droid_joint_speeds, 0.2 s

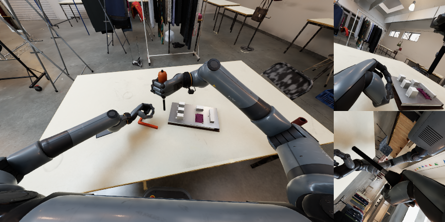R joints 45 44 -34 107 133 -53 -148, 517 86 306, 42 91 -5, -91 42 -3, 0, tips 38 58 105, 24 37 69, 6 36 69, -13 33 63. L joints 16 63 -40 113 131 -8 -9, 532 93 92, 5 -92 -39, -98 3 -19, 0, tips 18 -39 107, 24 -50 109, 6 -45 65, -13 -42 58. Torso joints 613. Base. Camera 127 3 602, 64 2 -77, 4 -100 0

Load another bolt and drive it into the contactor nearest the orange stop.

[0.00, 0.00, 0.00, 0.00, 0.00, 0.00, 0.00, 1.00, 0.000, 0.000, 0.000, 0.000, 0.000, 0.000, 0.000, 0.000, 0.000, 0.000, 0.000, 0.000, -0.53, -0.26, 0.10, 0.35, 0.34, 1.19, 0.23, 1.00, 0.000, 0.000, 0.000, 0.000, 0.000, 0.000, 0.000, 0.000, 0.000, 0.000, 0.000, 0.000, 0.000, 0.000, 0.000, 0.00]
